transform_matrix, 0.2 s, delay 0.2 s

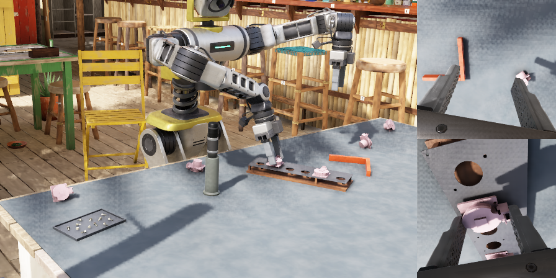R 413 -60 51, 33 11 -94, -31 95 0, 53. L 419 251 245, 0 0 -100, -31 95 0, 64. Base. Camera 1397 -1352 589, -67 68 -29, 70 71 2
right matrix: -0.890 -0.311 0.332 0.413 -0.292 0.950 0.106 -0.060 -0.349 -0.003 -0.937 0.051; gripper: 0.053
left matrix: -0.950 -0.311 -0.003 0.419 -0.311 0.950 -0.002 0.251 0.003 -0.001 -1.000 0.245; gripper: 0.064
base: 0.000 0.000 0.000

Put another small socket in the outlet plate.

right matrix: -0.893 -0.311 0.326 0.414 -0.293 0.950 0.106 -0.060 -0.343 -0.001 -0.939 0.041; gripper: 0.043
